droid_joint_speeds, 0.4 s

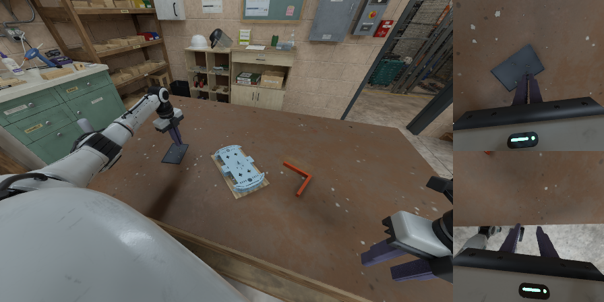R joints 105 51 -108 120 -85 80 62, 386 -205 143, 0 0 -100, 9 -100 0, 44. L joints 44 53 -19 57 54 -94 75, 505 573 60, 9 -3 -100, 100 1 9, 6. Torso joints 342. Base. Head 33 43. Camera 139 45 557, 61 40 -68, 54 -84 0

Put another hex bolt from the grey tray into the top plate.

[0.00, 0.00, 0.00, 0.00, 0.00, 0.00, 0.00, 0.66, -1.00, 0.07, 0.75, 1.04, 0.61, 0.21, 0.77, 1.00, 0.000, 0.000, 0.000, 0.000, 0.00, 0.00]
